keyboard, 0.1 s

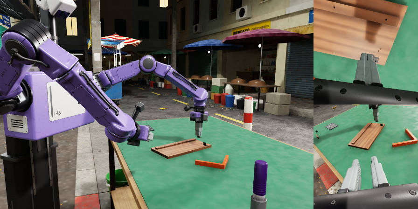R -40 259 890, 36 38 85, 92 2 -39, 25. L 231 363 1291, -3 100 -5, 81 6 59, 0. Base. Camera 1203, 0 15 99, 100 0 0

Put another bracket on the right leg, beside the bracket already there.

L> d1 f6 w2
